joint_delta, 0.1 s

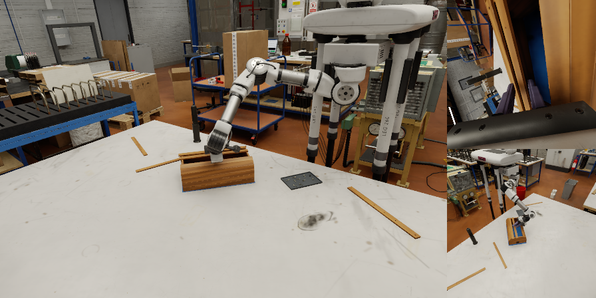R joints 67 106 -126 90 -99 100 -120, 590 -415 116, -53 -59 -61, 41 46 -79, 27. Torso joints 649. Base. Camera 1409 349 661, -69 -59 -42, -63 77 -5

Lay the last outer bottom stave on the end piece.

R500500500500500500500494
